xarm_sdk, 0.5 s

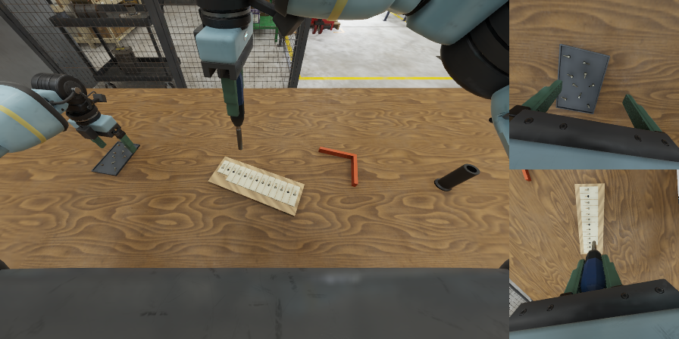R 489 37 1066, 0 0 -100, -98 20 0, 28. L 608 482 818, 0 0 -100, -19 -98 0, 110. Base. Head 0 55. Camera 200 1 1257, 57 0 -82, 0 -100 0
right.set_servo_cartesian([488.8, 36.7, 1065.9, -179.9, 0.0, -101.3])
right.set_gripper_position(220)
left.set_servo_cartesian([607.6, 482.0, 817.9, 180.0, -0.1, -10.8])
left.set_gripper_position(850)
base.move(0.0, 0.0, 0.0)
head.move(0.0, 54.9)

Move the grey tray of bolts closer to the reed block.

right.set_servo_cartesian([488.9, 35.9, 1066.8, -179.9, 0.0, -101.3])
right.set_gripper_position(0)
left.set_servo_cartesian([607.7, 481.1, 818.2, 180.0, -0.1, -10.8])
base.move(0.4, 23.5, 0.0)
